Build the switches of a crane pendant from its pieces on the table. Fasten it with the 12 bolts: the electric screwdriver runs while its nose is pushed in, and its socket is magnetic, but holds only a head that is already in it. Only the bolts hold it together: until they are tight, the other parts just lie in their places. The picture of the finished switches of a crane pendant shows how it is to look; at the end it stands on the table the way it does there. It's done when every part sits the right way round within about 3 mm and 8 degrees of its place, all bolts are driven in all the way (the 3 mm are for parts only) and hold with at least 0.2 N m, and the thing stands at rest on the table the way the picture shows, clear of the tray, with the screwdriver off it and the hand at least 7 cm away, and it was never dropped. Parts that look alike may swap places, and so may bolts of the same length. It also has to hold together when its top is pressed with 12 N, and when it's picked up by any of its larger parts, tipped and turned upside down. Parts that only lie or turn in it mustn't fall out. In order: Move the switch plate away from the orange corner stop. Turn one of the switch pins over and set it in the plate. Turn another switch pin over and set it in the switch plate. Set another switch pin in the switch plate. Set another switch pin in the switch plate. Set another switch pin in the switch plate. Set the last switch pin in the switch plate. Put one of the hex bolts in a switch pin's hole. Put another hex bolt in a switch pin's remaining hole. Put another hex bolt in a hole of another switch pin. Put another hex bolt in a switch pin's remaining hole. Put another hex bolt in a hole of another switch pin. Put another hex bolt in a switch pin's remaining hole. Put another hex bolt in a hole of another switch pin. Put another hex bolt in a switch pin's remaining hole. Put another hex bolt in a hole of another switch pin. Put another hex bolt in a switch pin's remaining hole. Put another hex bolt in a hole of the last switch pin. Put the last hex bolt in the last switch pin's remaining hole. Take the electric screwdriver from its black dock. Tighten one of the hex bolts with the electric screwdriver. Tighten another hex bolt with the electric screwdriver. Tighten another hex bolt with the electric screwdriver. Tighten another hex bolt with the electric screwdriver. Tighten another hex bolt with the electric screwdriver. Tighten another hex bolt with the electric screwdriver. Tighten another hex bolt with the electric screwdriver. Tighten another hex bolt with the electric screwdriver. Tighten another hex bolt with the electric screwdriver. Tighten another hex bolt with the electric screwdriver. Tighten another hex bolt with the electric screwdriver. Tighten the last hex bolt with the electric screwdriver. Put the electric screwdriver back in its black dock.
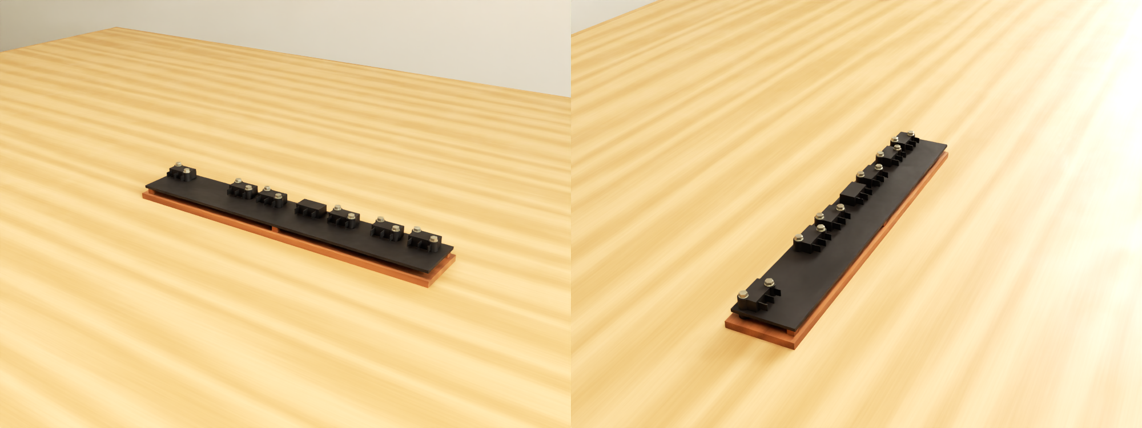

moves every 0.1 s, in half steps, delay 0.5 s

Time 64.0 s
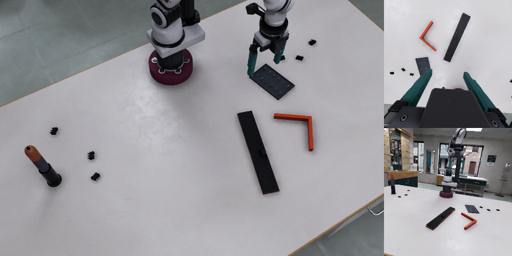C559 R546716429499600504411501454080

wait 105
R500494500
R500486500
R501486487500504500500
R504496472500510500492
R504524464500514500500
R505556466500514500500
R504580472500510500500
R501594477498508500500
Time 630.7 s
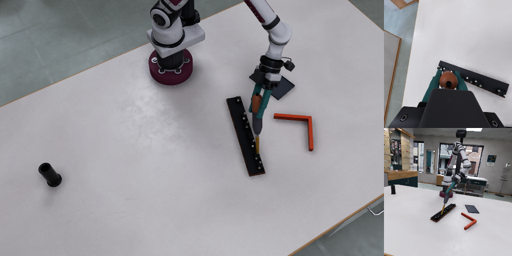C559 R546755417481582445460545580032

R498462472524502507500
R498464464532502507500
R499470459536500506500
R501476459536498506500
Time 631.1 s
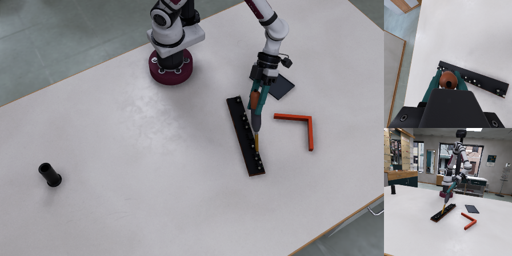C559 R546754418481581444460546579032

R500482461532498507500
R501488469526500507500
R502494479515500505500
R502498489507498503500
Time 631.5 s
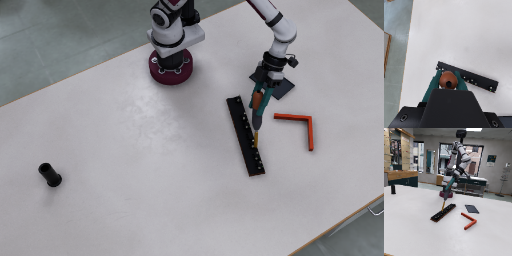C559 R546746412477590463460526588032

R499500496
hold
hold
hold
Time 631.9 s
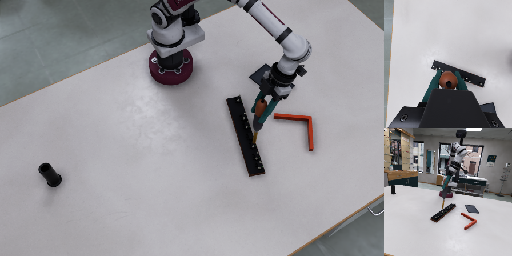C559 R546742405473595485459502591032

hold
hold
hold
hold
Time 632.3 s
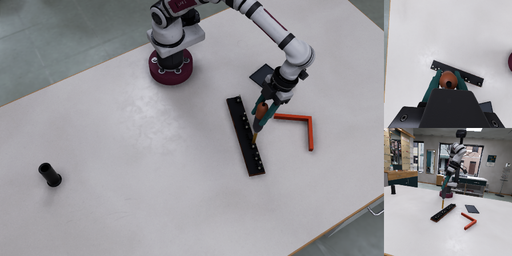C559 R546742404473595486458501591032

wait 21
R502506500
R506522499
R506524501
R504508501
R502494502
R502496500
R500504500
hold
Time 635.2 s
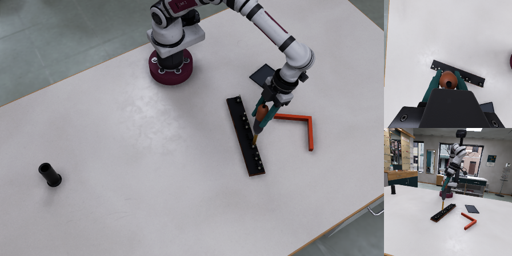C559 R547746404472595486458501591032

R500504500
R500504500
R498504500
R498504500
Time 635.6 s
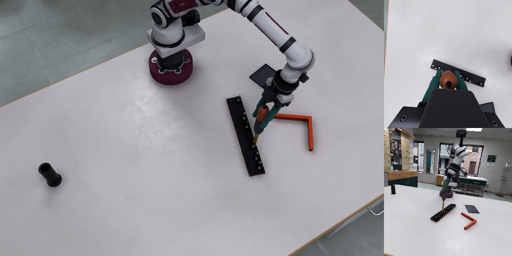C559 R547746404473595486458501591032

hold
R500502500
R500502500
R500502500
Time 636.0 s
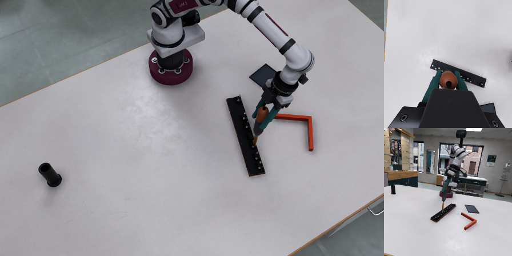C559 R547747404473595486458501591032

R500502500
R500502500
R500502500
R500504500
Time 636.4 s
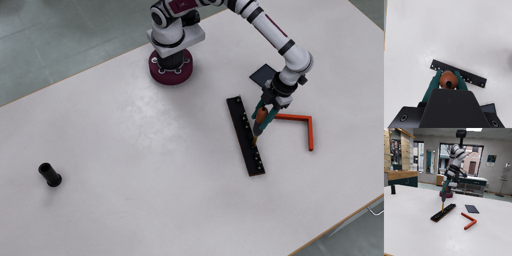C559 R547748404473595486458501591032

hold
R500502500
hold
R500504500
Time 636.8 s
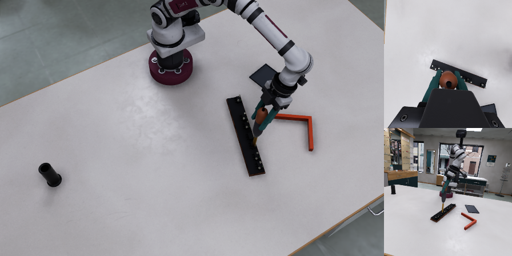C559 R547749404473595486458501591032

hold
hold
hold
hold
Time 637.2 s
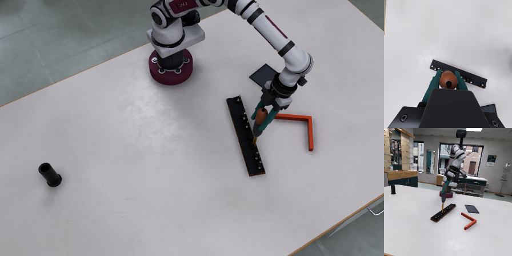C559 R547749404472595486458501591032

hold
R500504500
hold
hold
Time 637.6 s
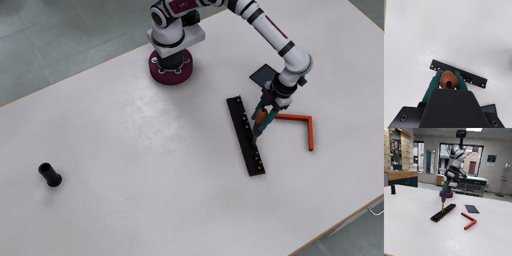C559 R547749404472595486458501591032

hold
hold
hold
hold
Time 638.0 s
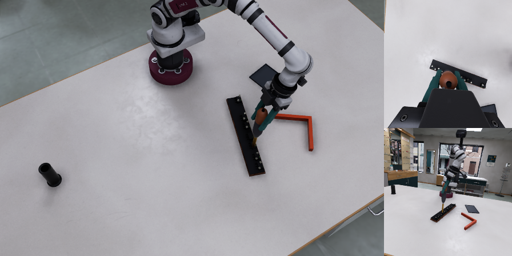C559 R547750404472595486458501591032

R498504498
R498506498
R500506500
hold
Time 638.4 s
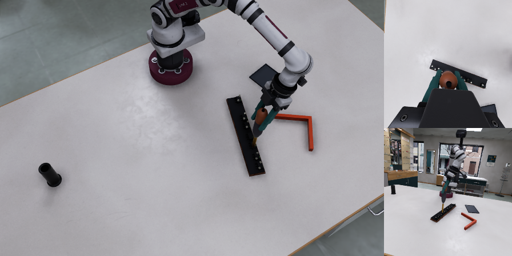C559 R547750404472595486458501591032

hold
R500506500
hold
hold
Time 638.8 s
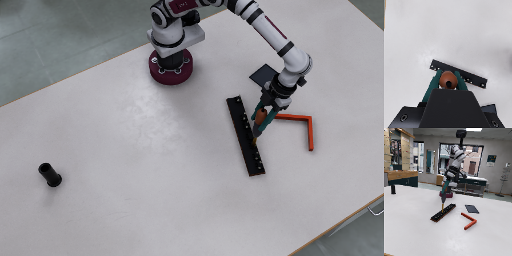C559 R547750404473595487458501591032

R498506498
hold
hold
R500506500
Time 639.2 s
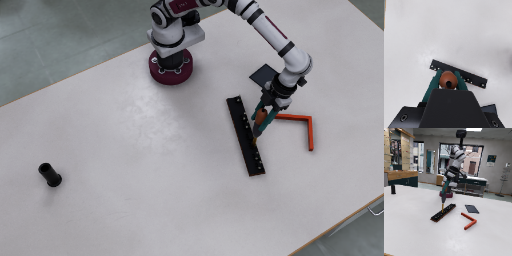C559 R547750404472595486458501591032

hold
hold
hold
hold
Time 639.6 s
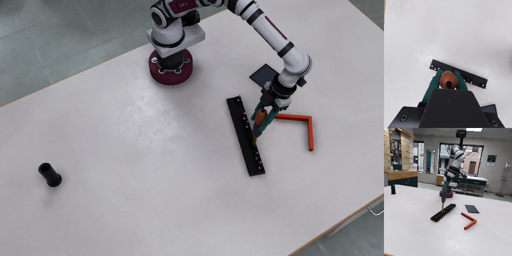C559 R547750404473595487458501591032

hold
hold
R500506500
R500508500
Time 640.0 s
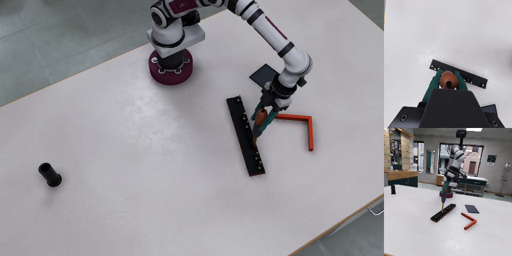C559 R547750404473595487458501591032

hold
hold
R498508500
hold
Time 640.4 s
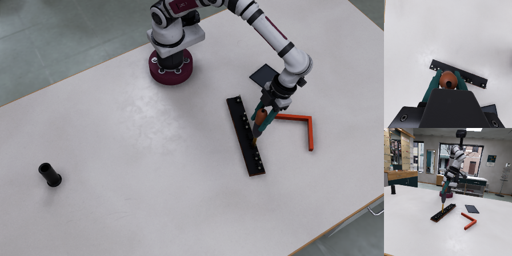C559 R547750404472595487458501591032

hold
R500508498
hold
hold
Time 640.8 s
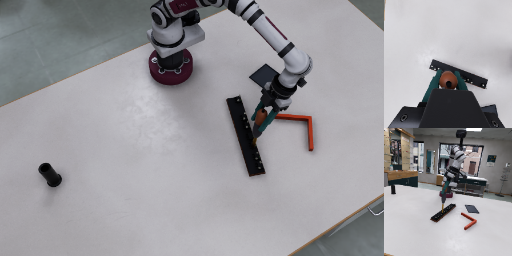C559 R547751404473595486458501591032

R498508500
hold
hold
R500508500
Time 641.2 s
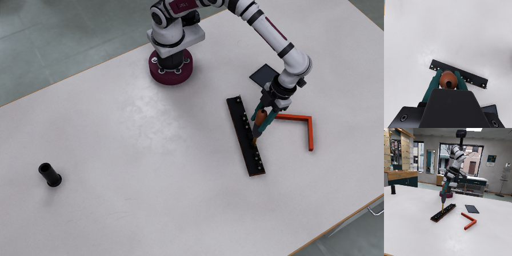C559 R547751404472595487458501591032

R500510500
hold
hold
hold
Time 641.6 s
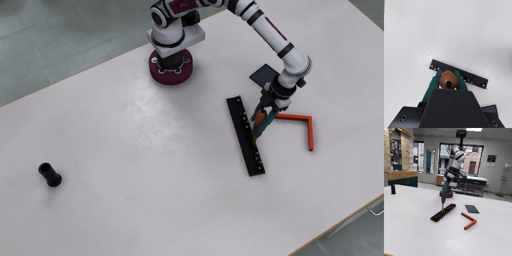C559 R547751404473595487458501591032

hold
hold
hold
hold
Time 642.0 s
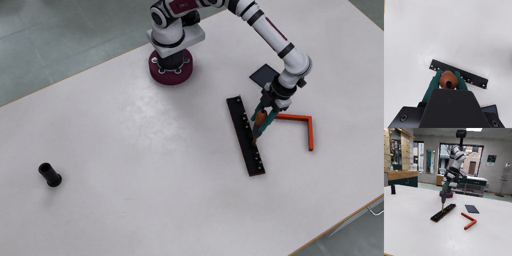C559 R547751404472595486458501591032

hold
hold
hold
hold
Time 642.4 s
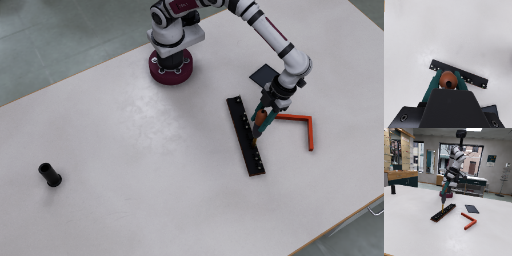C559 R547751404472595486458501591032

R498508498
hold
hold
R500508500
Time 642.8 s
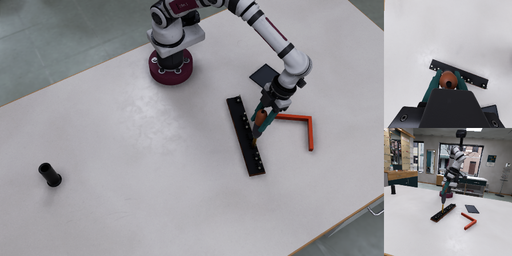C559 R547752404472595486458501591032

hold
hold
hold
R498510498
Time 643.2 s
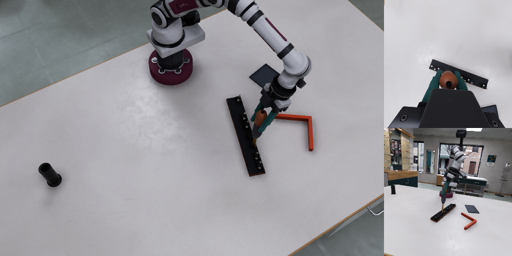C559 R547752404473595487458501591032

hold
R498508500
hold
hold
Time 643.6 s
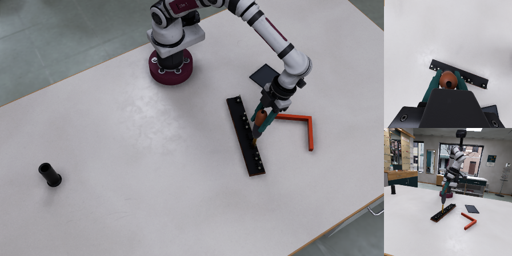C559 R547752404473595487458501591032

hold
hold
hold
hold
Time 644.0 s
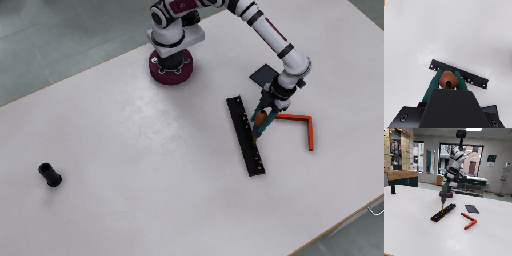C559 R547752404473595486458501591032

hold
hold
hold
hold
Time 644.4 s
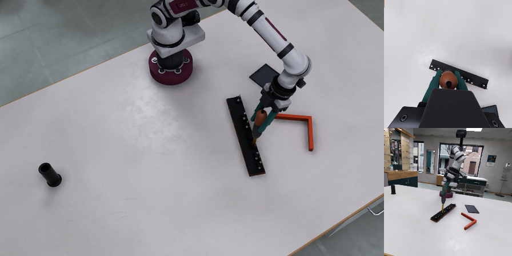C559 R547752404473595486458501591032

hold
hold
hold
hold
hold
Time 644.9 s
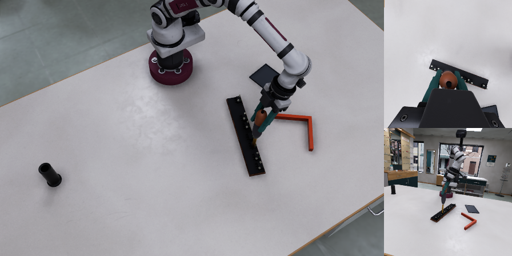C559 R547752404473595486458501591032

hold
hold
hold
hold
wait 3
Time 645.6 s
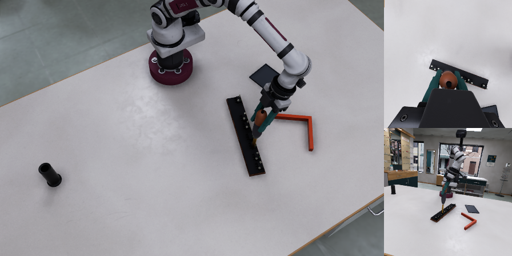C559 R547752404473595486458501591032

hold
hold
hold
hold
hold
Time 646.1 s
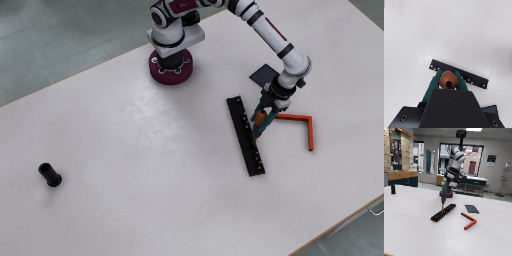C559 R547752404473595486458501591032

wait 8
R500506500
R498502502498500498500
R497498507
R497496513491500498500
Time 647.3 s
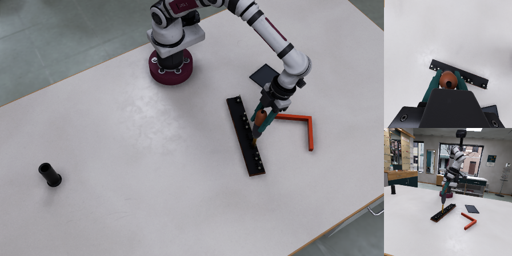C559 R547752404473595486458501591032

R495498522487500497500
R494498530483500496500
R496500536481500496500
R496502538479502496500
R494502538481502496500
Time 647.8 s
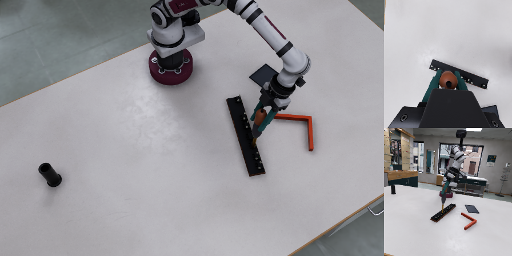C559 R547751405473595484458503591032

R492504539481500496500
R494506538481500496500
R496508536481500496500
R497508533483502496500
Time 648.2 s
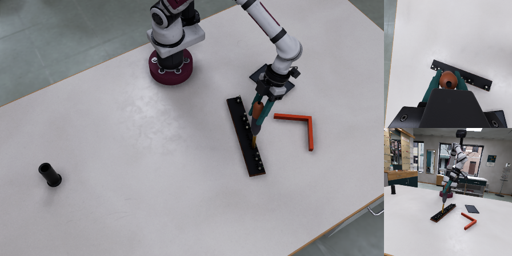C559 R546752411477592469458520589032

R496508528485502495500
R495506522487500497500
R497500513
R498492502
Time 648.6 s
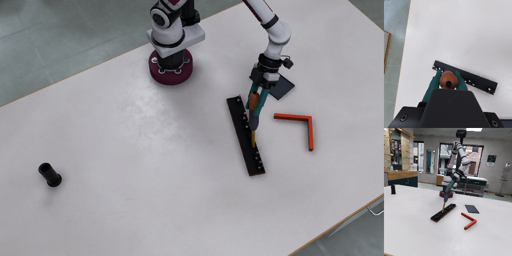C559 R544753418480585452459537583032

R501478494504502501500
R503468487511502502500
R505462476522500505500
R507462468530500508500
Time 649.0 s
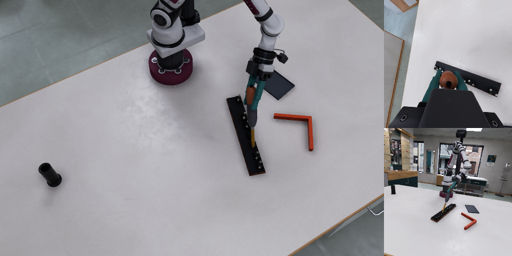C559 R543755424482580442460548578032

R511468459534500507500
R514474454535500509500
R515482456533498509500
R514486462530498506500
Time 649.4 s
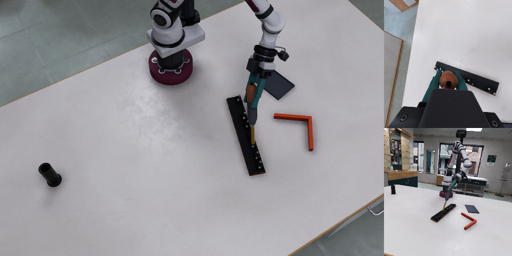C559 R543751422481583448461542582031

R510490473521498504500
R505496485511498502500
hold
R502498498500500500500
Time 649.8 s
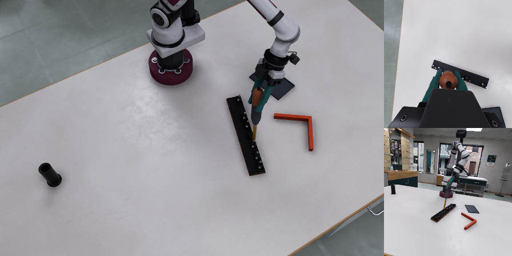C559 R546744414475593473459515590032

hold
R500498500
hold
hold
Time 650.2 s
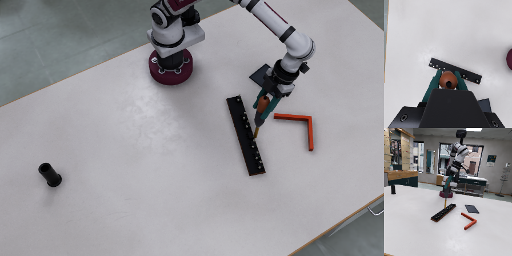C559 R548742409473595486458501591032

hold
hold
hold
hold
